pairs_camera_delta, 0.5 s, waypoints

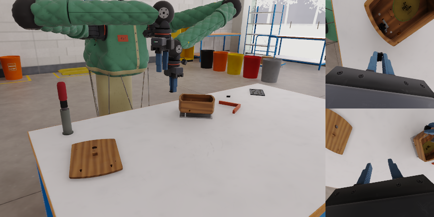R -3 -166 971, -1 94 34, 43 -30 85, 46. L 55 -100 1238, 0 94 34, 52 29 -80, 15. Camera 477, 1 -94 -34

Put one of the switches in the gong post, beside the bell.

R: position x=+0 y=+0 z=+0 rotation rx=+0.0 ry=+0.0 rz=+0.1 | L: position x=+84 y=+3 z=+4 rotation rx=+0.3 ry=-32.2 rz=-12.4 grip=-7
